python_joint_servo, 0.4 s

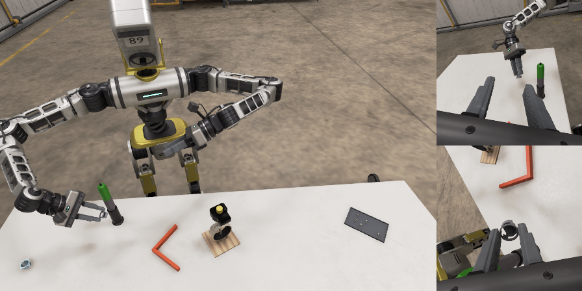R joints 77 73 -93 94 -48 65 -34, 416 -271 193, 0 71 -71, 62 -55 -56, 26. L joints 93 48 -84 106 -39 41 -77, 430 3 417, 1 -94 -35, -90 15 -41, 42. Torso joints 446. Base. Camera 1045 -23 944, -72 22 -65, 31 95 -3
right.servo_j([1.344, 1.279, -1.615, 1.636, -0.830, 1.134, -0.592])
right.gripper.move(0.026)
left.servo_j([1.625, 0.841, -1.474, 1.856, -0.676, 0.720, -1.341])
left.gripper.move(0.042)
torso.move(0.446)
base.move(0.000, 0.000, 0.000)

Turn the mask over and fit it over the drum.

right.servo_j([1.252, 1.231, -1.507, 1.677, -0.413, 1.070, -0.548])
right.gripper.move(0.000)
left.servo_j([1.613, 0.809, -1.479, 1.855, -0.691, 0.687, -1.338])
left.gripper.move(0.046)
